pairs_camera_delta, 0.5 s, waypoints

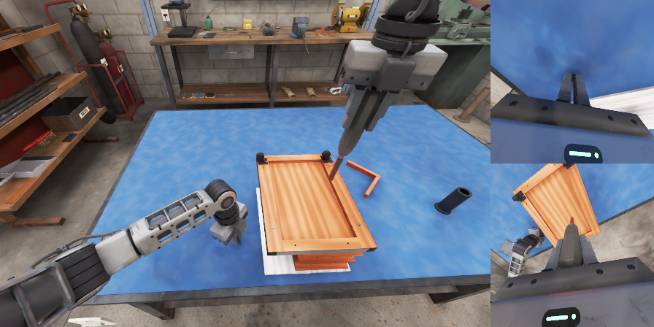R 205 -75 351, 0 70 71, 98 15 -15, 29. L -28 234 602, 15 76 63, 53 -61 60, 7. Base. Head 0 45. Camera 1366, 0 -71 -71

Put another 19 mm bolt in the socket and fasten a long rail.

R: position x=+0 y=-1 z=-1 rotation rx=+0.1 ry=+0.0 rz=+0.0 grip=-29 | L: position x=-19 y=-8 z=+11 rotation rx=+3.5 ry=-4.5 rz=+4.4 grip=+1 | base forward=+0 left=+0 turn_left=+0.0 | head pan=-0.1 tilt=+0.0
